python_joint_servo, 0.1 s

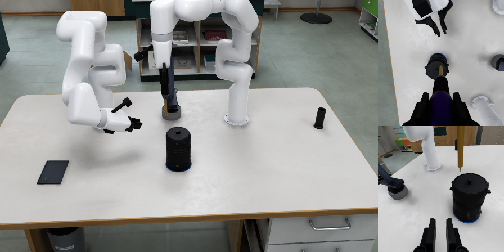R joints 6 5 -8 126 49 93 -131, 394 -156 216, -44 77 -47, 90 42 -15, 15. L joints 29 5 22 78 -2 97 143, 382 -31 424, 0 1 -100, -100 -5 0, 35. Camera 1772 -24 1119, -83 5 -56, 6 100 0
right.servo_j([0.097, 0.095, -0.141, 2.205, 0.856, 1.614, -2.286])
right.gripper.move(0.015)
left.servo_j([0.498, 0.094, 0.378, 1.367, -0.038, 1.693, 2.494])
left.gripper.move(0.035)

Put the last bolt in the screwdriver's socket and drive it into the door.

right.servo_j([0.077, 0.088, -0.174, 2.151, 0.756, 1.614, -2.010])
left.servo_j([0.440, 0.071, 0.334, 1.411, -0.027, 1.667, 2.393])
left.gripper.move(0.000)
